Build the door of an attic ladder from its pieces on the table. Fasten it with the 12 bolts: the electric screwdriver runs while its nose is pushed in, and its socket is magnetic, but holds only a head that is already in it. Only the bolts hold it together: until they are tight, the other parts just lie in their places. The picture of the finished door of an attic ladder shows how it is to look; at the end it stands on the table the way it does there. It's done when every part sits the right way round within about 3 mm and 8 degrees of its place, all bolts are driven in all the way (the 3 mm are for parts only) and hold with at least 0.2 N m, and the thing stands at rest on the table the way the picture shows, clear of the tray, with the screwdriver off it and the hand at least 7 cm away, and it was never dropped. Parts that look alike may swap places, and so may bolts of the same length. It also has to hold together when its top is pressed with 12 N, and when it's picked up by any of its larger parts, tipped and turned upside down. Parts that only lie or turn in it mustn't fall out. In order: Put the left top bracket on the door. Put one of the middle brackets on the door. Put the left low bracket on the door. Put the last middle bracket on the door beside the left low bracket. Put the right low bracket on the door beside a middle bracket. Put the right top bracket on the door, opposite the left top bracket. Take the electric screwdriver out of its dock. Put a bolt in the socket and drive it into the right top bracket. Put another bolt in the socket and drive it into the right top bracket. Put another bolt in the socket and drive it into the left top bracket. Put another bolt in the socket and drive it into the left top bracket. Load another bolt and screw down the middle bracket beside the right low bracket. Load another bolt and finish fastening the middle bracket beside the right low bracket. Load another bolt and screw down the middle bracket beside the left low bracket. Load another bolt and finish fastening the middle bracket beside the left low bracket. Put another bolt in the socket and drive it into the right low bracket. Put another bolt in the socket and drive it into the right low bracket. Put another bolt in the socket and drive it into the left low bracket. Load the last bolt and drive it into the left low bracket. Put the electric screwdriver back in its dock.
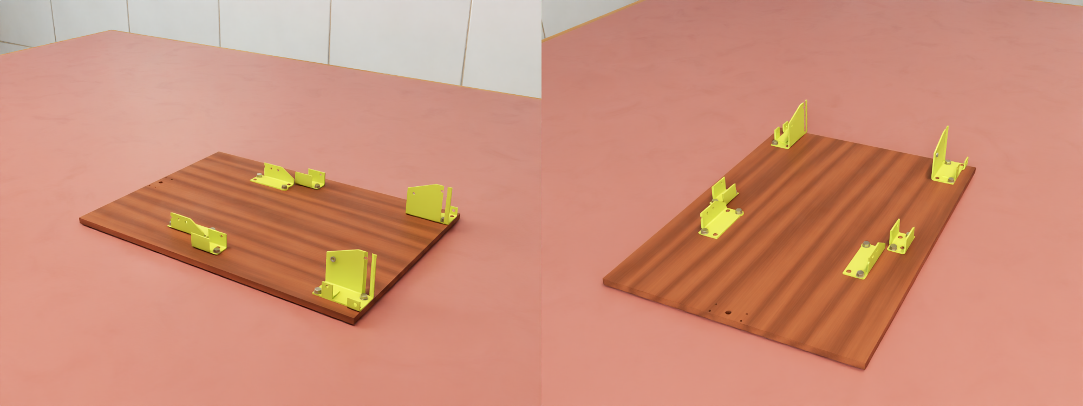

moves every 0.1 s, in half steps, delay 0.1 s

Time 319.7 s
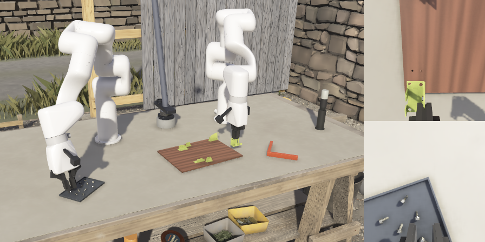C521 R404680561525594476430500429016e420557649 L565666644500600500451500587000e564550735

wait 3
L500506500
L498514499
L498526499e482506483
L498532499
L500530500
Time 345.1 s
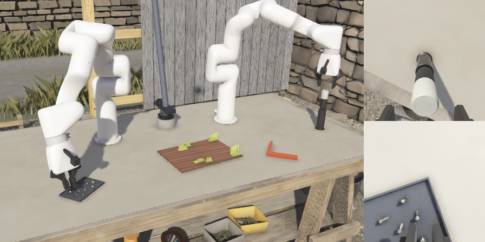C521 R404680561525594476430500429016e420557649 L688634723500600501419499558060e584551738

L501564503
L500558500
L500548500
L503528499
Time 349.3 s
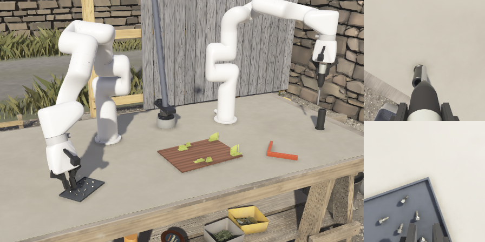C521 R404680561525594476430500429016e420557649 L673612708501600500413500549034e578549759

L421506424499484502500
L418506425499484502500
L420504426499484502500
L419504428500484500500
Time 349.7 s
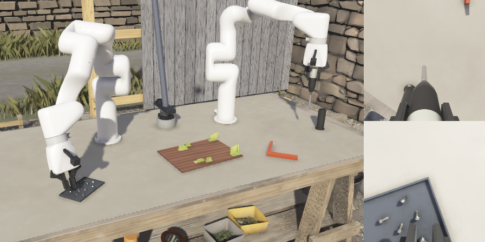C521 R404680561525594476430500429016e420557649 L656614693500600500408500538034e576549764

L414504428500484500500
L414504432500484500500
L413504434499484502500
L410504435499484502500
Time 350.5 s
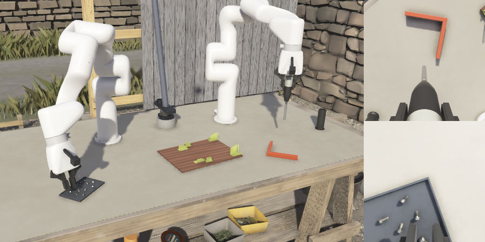C521 R404680561525594476430500429016e420557649 L619616665500600500401500515034e574548762

L405504445500482500500
L401502448500484500500
L405502452497484501500
L401504452499484502500
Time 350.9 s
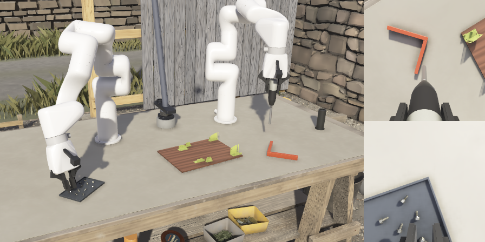C521 R404680561525594476430500429016e420557649 L599617654500600500400500502034e572548758

L402504455500484500500
L401504457500484500500
L400506458500484500500
L396506461500484500500
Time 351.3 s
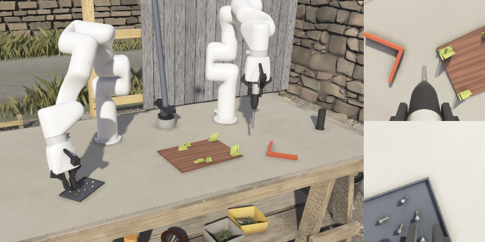C521 R404680561525594476430500429016e420557649 L578619645500600501400500490034e570548751

L392504463500484500500
L394502469498484499500
L397504471498484499500
L396504473499484502500
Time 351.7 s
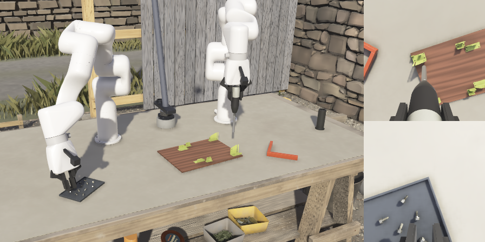C521 R404680561525594476430500429016e420557649 L556620638501600500402501478034e567548744

L395504474499484502500
L399502476500484500500
L397502475500484500500
L401506477500486500500
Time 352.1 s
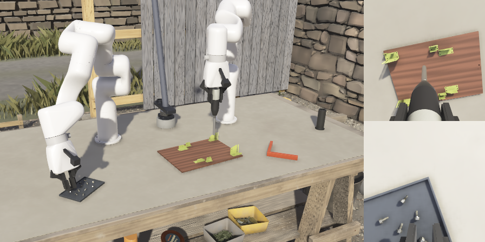C521 R404680561525594476430500429016e420557649 L534621633500600501406500467034e563550735

L409504479499486502500
L429502484497490501500
L451500489498492499500
L472500493500496500500
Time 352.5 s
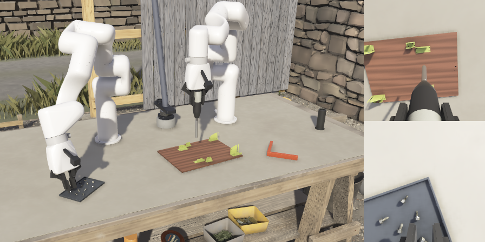C521 R404680561525594476430500429016e420557649 L519622630500600500409500459034e558553729

hold
hold
hold
hold
hold
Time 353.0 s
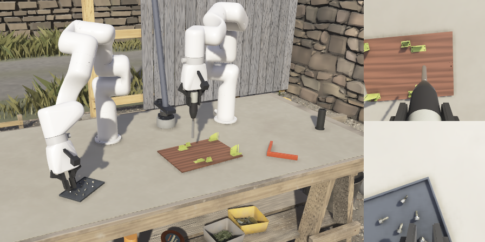C521 R404680561525594476430500429016e420557649 L517622629500600500409500459034e558553728

L500498500
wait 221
R500490500500504500500
R500476500502510501500
R498454499506518501500
R499436502509528500500
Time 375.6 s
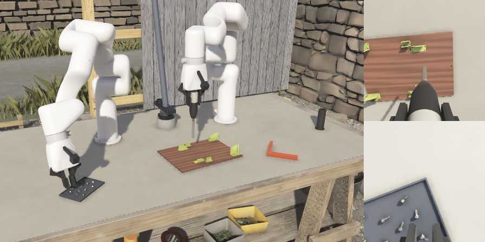C521 R404675561523594476425501434016e420555653 L517622629500600500409500459034e558553728

R495418502511538501500
R496410503512546502500
R497412501514552503500
R497420501513558505500
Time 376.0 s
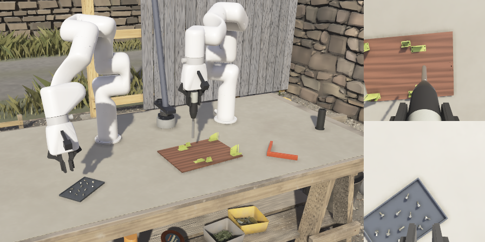C521 R404657561514596478408505461016e418551665 L517622629500600500409500459034e558553728

R496434503513564505500
R496442500511570506500
R495460502509572505500
R497474501506572506500
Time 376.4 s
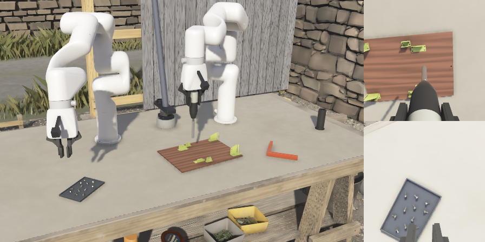C521 R403646562501598481400503508016e416549671 L517622629500600500409500459034e558553728

R497492501505572507500
R497510501502572508500
R496526500500572509500
R495540502497570510500
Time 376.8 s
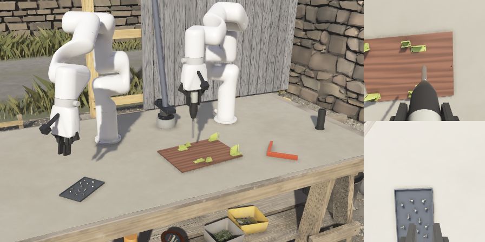C521 R402647562487598486418497557016e418549669 L517622629500600500409500459034e558553728

R497556501494568511500
R494570503492566510500
R495580502492560510500e541520450
R496586503491552511500
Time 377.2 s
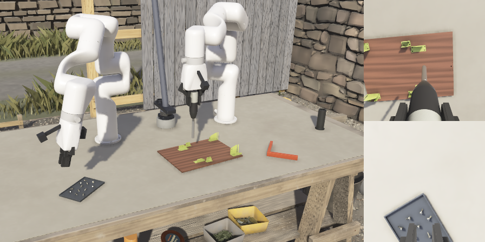C521 R401660562475596491453496588016e424552660 L517622629500600500409500459034e558553728

R501588503491544509500
R496584503491538509500
R498562499493528505500
R501544498495518504500
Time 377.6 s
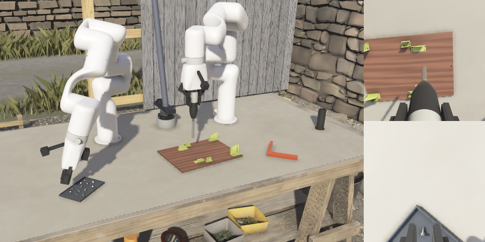C521 R401677563467594494479499598016e433558650 L517622629500600500409500459034e558553728

R496520498
hold
hold
hold
hold
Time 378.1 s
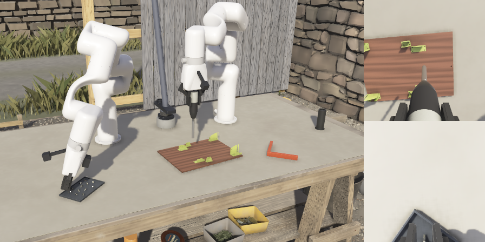C521 R401680562466594494482500598016e434560648 L517622629500600500409500459034e558553728

R500500500
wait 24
R500500500500502500493
R500506500498502504500
R500512500497500510500
R499516502
R498510499500500504500
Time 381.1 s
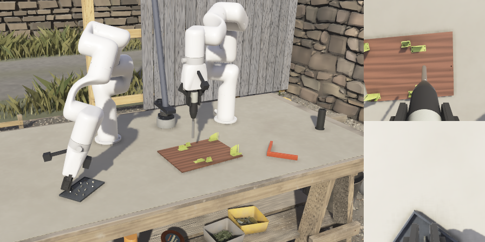C521 R401681563463593493483500599009e437561647 L517622629500600500409500459034e558553728

R496508500
R500506500
R497506501
R496506500
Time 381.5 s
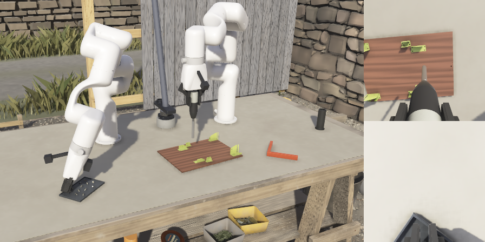C521 R400683563462592494483500599009e437562646 L517622629500600500409500459034e558553728

hold
R500502500
R500502500
hold
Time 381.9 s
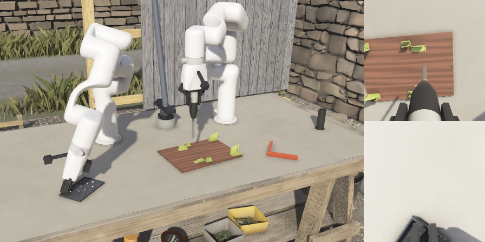C521 R400684563462592494483500599009e438562646 L517622629500600500409500459034e558553728

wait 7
R499502502500500500495
hold
hold
R500502500500500500494
hold
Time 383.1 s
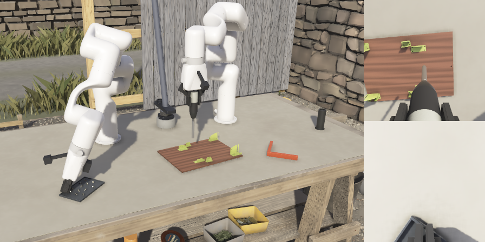C521 R400684563462592494483500599002e437562646 L517622629500600500409500459034e558553728

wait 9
R500500500
hold
R500498500
R500496500
R501490498
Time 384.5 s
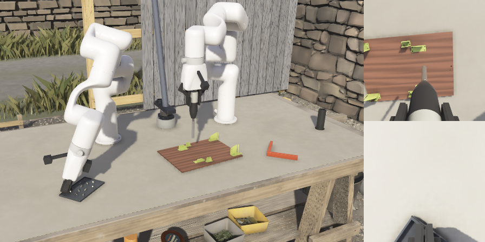C521 R400684563462592494483500599002e437562646 L517622629500600500409500459034e558553728

R501484498
R507474499
R517462502502498496500
R537454504506498489500
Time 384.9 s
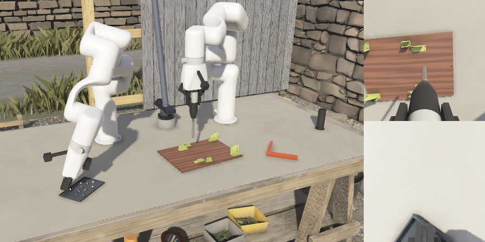C521 R401680563462592493483500599002e436560649 L517622629500600500409500459034e558553728

R558450507510498482500
R584458510511496476500
R595468514512496475500
R602480518514496471500
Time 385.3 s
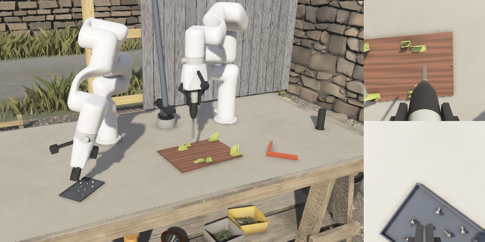C521 R414671565475597498480497598002e432555656 L517622629500600500409500459034e558553728

R604490519515496469500
R607498522515496469500
R606500524513494468500
R605498528512494466500
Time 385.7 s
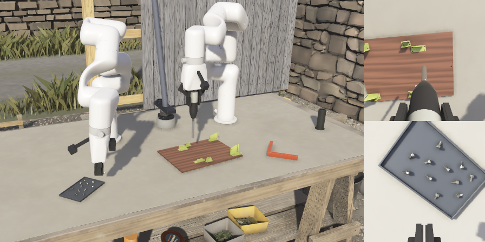C521 R435668569495600507476492597002e432555656 L517622629500600500409500459034e558553728

R605498533512496466500
R609496538510494465500
R606498545510494465500
R603498550511496463500
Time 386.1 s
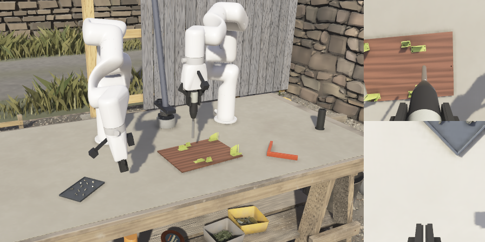C521 R457668576518597515470491595002e431554657 L517622629500600500409500459034e558553728

R603496554511496463500
R598494559510496465500
R594494561510496465500
R588494560509496466500
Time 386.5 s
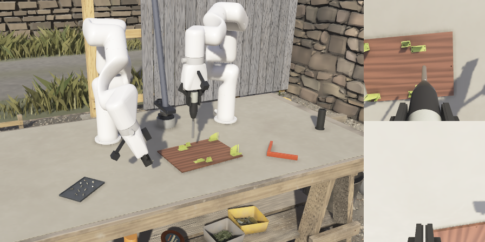C521 R478666587540589523464492593002e431554659 L517622629500600500409500459034e558553728

R584494562509496466500
R582496566507496467500
R579504569507498467500
R578512570506498469500
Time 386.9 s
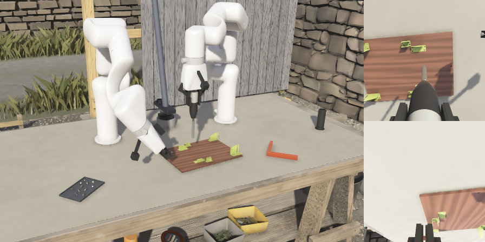C521 R495665600559576529460496592002e432553661 L517622629500600500409500459034e558553728

R572514565506500473500
R565512556504500480500
R554508548502500488500
R537502532501500494500
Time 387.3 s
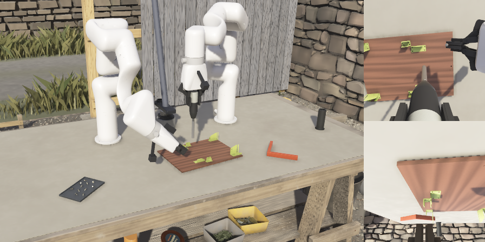C521 R510668612570563532459500591002e435554660 L517622629500600500409500459034e558553728

R526500523
R514498512
hold
hold
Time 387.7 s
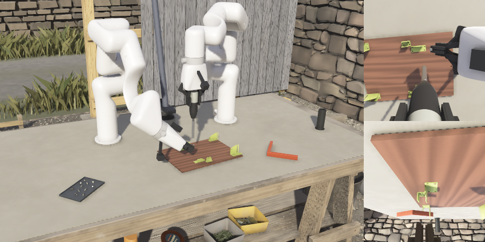C521 R514668617571562532459500591002e435554661 L517622629500600500409500459034e558553728

hold
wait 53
R501498507 L500498500500504500500
R500498516 L500498500500512500500
R501496528 L500498500500516500500
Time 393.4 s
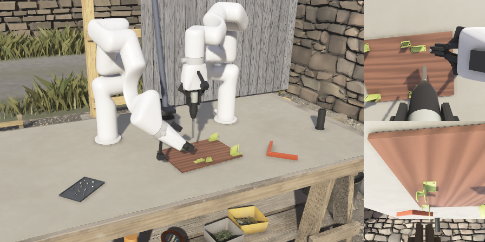C521 R514667618571562532459500591002e435554662 L517622629500600500407500462034e558553728

R499496538 L501498498500516500500
R500492541 L500498500500510500500
R499496536
R497496521
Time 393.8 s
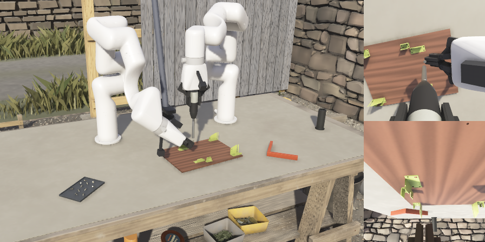C521 R514666626571562532459500591002e433552667 L517622629500600500405500469034e558553728

R498496512
R499496506
hold
hold
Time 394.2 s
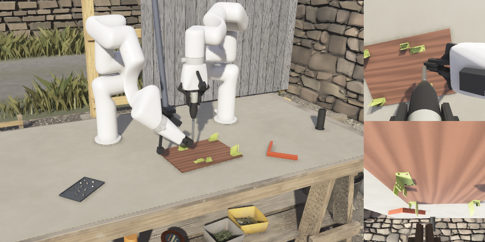C521 R514666627571562532459500591002e432551668 L517622629500600500405500469034e558553728

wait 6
R500498500
R498496499
R498494499
R498494499
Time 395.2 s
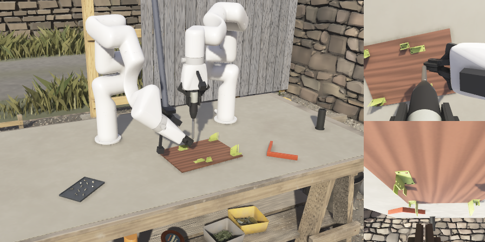C521 R513665627571562532459500591002e431551668 L517622629500600500405500469034e558553728

R500494500
hold
R500498500
hold
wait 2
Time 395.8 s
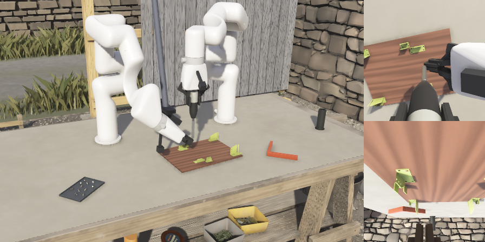C521 R513664627571562532459500591002e431551669 L517622629500600500405500469034e558553728

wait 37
R500500500500500500514
R500500500500500500510
hold
hold
hold
hold
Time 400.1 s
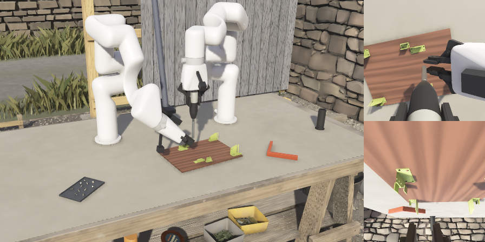C521 R513664627571562532459500591016e431551669 L517622629500600500405500469034e558553728

R498500499
R495498497
R489496494
R486496492
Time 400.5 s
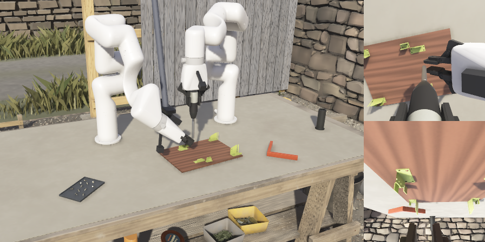C521 R513664627571562532459500591016e430551669 L517622629500600500405500469034e558553728

R485496494 L503498499
R491498495 L505498498
R496498500 L515500502
R499500502499500502500 L532502504500498500500
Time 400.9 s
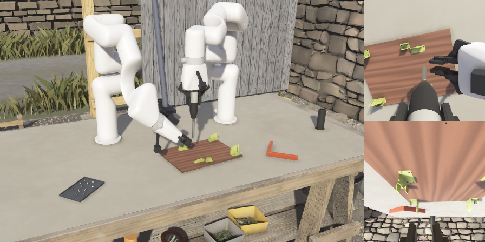C521 R510663626571562532459500591016e430550670 L518622629500600500405500469034e558553728

R506502510497500505500 L552504506500496500500
R517506523495498513500 L573506508500494500500
R527512538490498522500 L585510512500494500500
R536516552484500532500 L594512515500492500500
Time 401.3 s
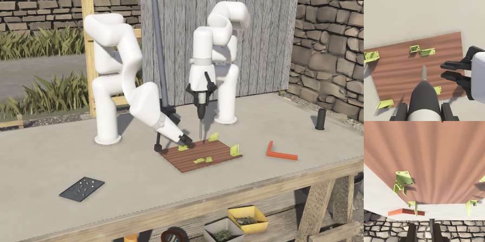C521 R512664629567568531459500591016e430550672 L530624631500600500406500467034e562551733

R541520562483500539500 L595510518500492500500
R547520567480500541500 L598510522500492500500
R546524562480502539500 L591512521502492501500
R542528557482500533500 L581516519502494501500
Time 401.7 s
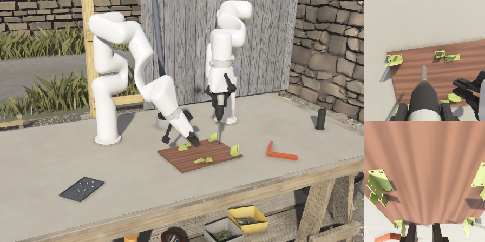C521 R521668641546586522458499591016e433550676 L550627635500600500408500462034e566549740

R529534539486502525500 L562522516500496500500
R518540530491500516500 L544526511
R508540514495500509500 L527526506500498500500
R503528504 L510522503
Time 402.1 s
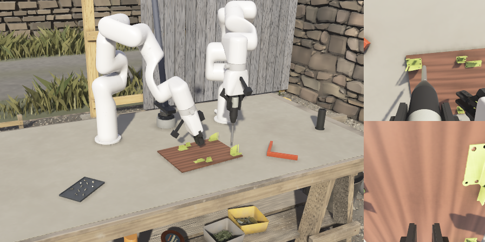C521 R526676649531594514459500591016e440552674 L562632637499600500409499459034e567549742

R502518501 L502512501
R500508500 L500506500
hold
hold
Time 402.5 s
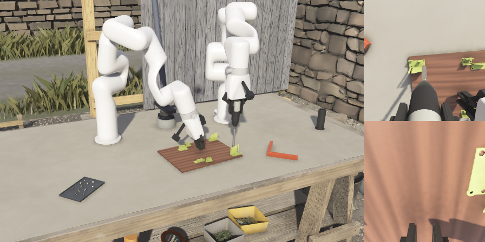C521 R527679649531594514459500591016e442553673 L562634638499600501409500459034e567549741

hold
R500500500
hold
hold
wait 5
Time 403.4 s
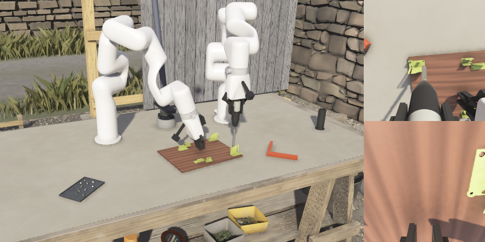C521 R526679649531594514459500591016e442553673 L562634638499600501409500459034e567549741

hold
hold
hold
hold
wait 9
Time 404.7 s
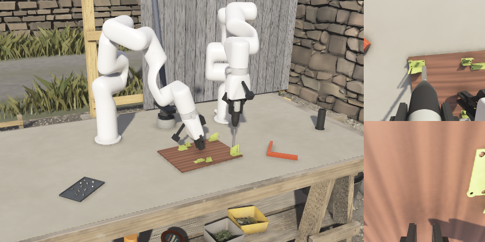C521 R526679649531594514459500591016e442553673 L562634638499600501409500459034e567549741

hold
hold
hold
hold
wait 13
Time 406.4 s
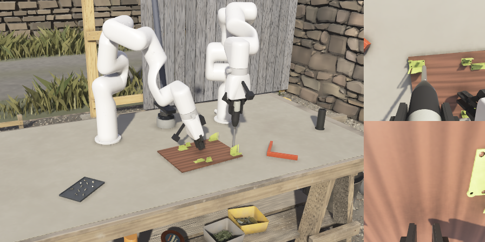C521 R526679649531594514459500591016e442553673 L562634638499600501409500459034e567549741

hold
hold
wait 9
R500504500 L500502500
R500510500 L500510500
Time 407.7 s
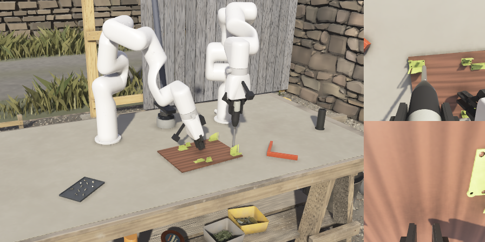C521 R526679649531594514459500591016e442553673 L562634638499600501409499459034e567549741

R500514500 L499524502
R501512498 L501534503
R501508498 L502534501
R500506500 L502526501
